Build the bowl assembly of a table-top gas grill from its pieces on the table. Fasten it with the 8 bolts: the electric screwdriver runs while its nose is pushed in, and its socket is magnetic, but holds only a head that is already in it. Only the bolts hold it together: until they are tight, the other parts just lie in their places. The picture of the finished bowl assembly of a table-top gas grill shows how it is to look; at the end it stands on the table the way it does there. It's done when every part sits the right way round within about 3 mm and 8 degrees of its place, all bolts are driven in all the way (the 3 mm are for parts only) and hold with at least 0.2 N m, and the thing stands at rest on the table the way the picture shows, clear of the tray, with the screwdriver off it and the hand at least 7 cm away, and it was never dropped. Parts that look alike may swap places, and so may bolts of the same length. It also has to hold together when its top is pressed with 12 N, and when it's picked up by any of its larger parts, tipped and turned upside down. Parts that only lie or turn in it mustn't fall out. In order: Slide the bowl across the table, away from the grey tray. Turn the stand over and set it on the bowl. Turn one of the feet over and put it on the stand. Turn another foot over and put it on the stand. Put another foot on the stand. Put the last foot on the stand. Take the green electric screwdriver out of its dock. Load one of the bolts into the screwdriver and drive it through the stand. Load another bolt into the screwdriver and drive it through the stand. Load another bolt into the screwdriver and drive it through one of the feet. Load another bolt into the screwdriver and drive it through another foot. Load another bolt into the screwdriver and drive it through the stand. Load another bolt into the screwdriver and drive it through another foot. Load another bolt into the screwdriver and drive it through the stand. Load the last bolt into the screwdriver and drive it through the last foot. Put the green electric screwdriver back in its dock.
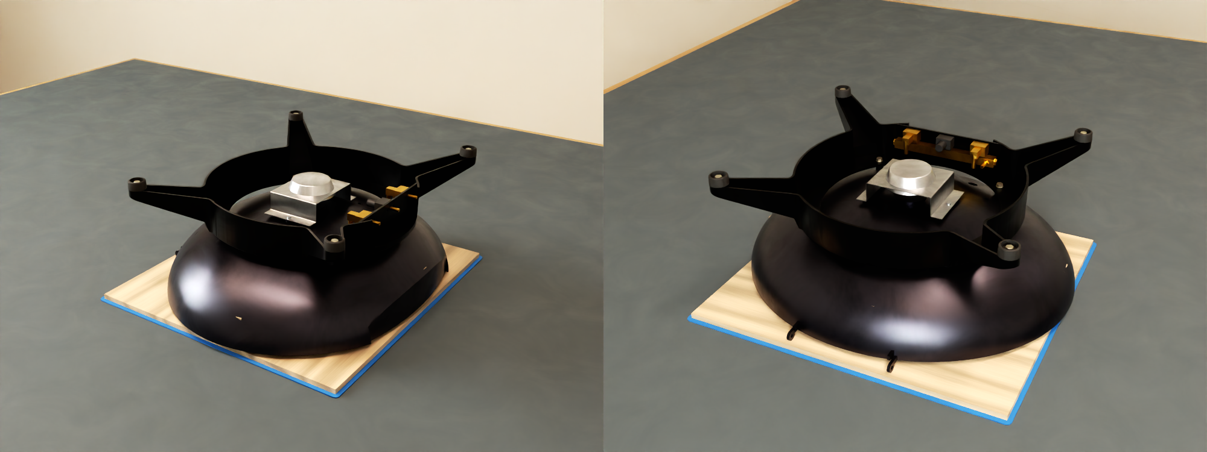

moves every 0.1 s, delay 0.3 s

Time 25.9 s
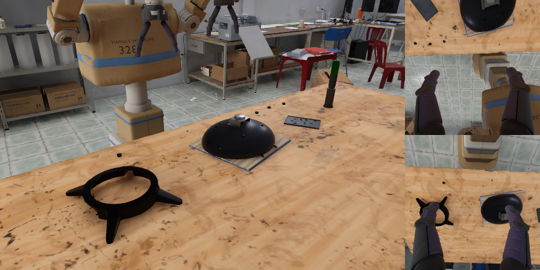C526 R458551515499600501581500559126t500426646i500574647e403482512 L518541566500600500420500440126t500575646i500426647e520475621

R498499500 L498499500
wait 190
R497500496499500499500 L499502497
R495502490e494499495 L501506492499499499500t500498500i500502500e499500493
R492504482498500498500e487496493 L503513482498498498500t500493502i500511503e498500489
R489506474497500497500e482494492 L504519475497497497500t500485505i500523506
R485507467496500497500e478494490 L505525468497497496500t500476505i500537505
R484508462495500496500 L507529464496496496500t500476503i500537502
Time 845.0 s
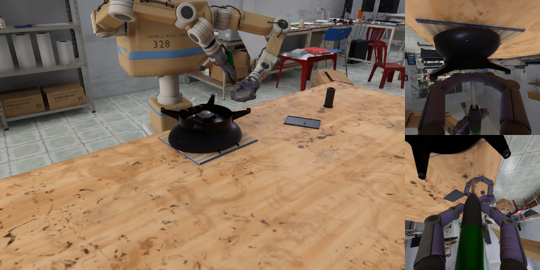C526 R525580543551576540454485588027t500478646i500521646e432514520 L533610552442538428578501438000t500507630i500495631e593549644

R499499501
R499499502
hold
Li500508494
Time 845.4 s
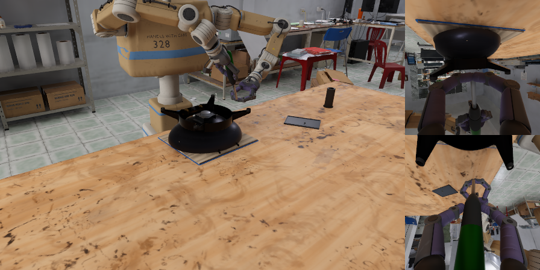C526 R525581542546575547434494575027t500478646i500521646e435514521 L533610552442538428578501438000t500507630i500495631e593549644

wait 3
R498497501
R498495500
hold
hold
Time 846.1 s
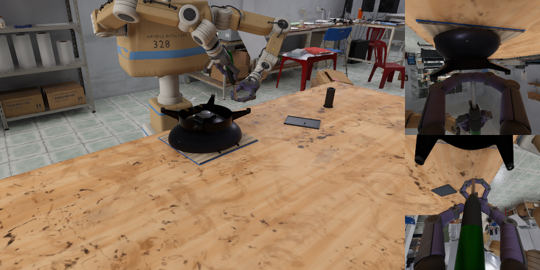C526 R525581543546575547434494575027t500478646i500521646e435514521 L533610552442538428578501438000t500507630i500495631e593549644

hold
hold
hold
hold
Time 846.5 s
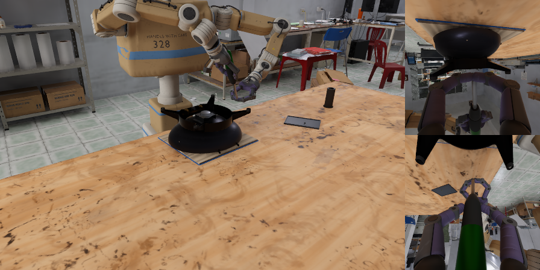C526 R525580542546575547434494575027t500478646i500521646e435514521 L533610552442538428578501438000t500507630i500495631e593549644

R498498501
R498500501
R498501501500503501500
R498500501502509503500
R497499502504515504500e495498497
R497499501504518505500 Lt500497498i500507495
R498498501504519506500
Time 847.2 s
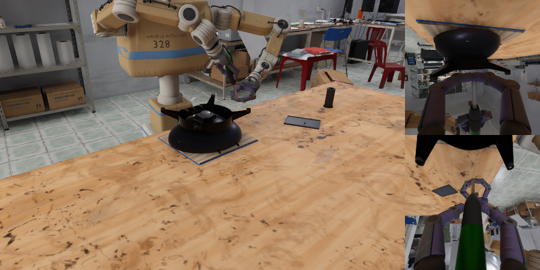C526 R525581543547575546436493577027t500478646i500521646e434514521 L533610552442538428578501438000t500507630i500495631e593549644

R499498502505519506500
R500497503505519506500
R499498503505519506500
R498498503505519506500
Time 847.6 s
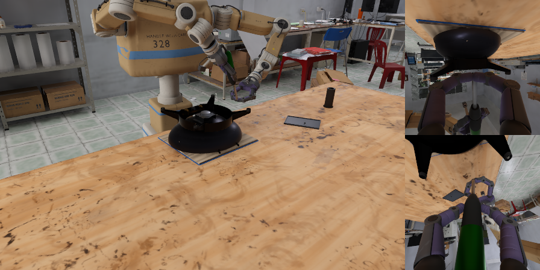C526 R525581543552577538459484590027t500478646i500521646e432513520 L533610552442538428578501438000t500507630i500495631e593549643

R496499503505519506500
R496499503505519505500 Lt500496498
R497499502504519505500 Li500508494
R498499501504518506500 Lt500497498i500507495
